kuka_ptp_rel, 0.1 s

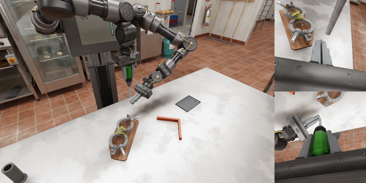R joints 111 -12 -101 101 -71 17 14, 395 79 266, 1 0 -100, 17 -99 1, 33. L joints 49 51 -104 118 7 -7 -134, 397 91 87, 31 -86 -41, -94 -34 0, 2. Torso joints 766. Base. Camera 1018 -119 642, -75 29 -59, 38 93 -2

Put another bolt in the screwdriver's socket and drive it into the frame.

R: PTP_REL {A1 -0.44, A2 -0.04, A3 -0.47, A4 -0.42, A5 0.18, A6 -0.36, A7 -0.44}
R: GRIP(1.2)
L: GRIP(0.1)
